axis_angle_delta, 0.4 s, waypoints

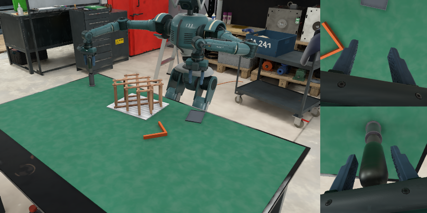R 440 -593 176, -1 -1 -100, 33 -94 0, 55. L 440 339 272, 0 0 -100, -33 94 0, 50. Base. Camera 1646 1099 821, -69 -57 -44, -64 76 1

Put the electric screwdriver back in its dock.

right position: 0.0 0.0 5.9; rotation: 0.45 -0.89 -0.10 0.7; gripper: 6.9
left position: 0.0 0.0 0.0; rotation: -0.21 0.98 -0.01 0.3
base: 0.0 0.0 0.0
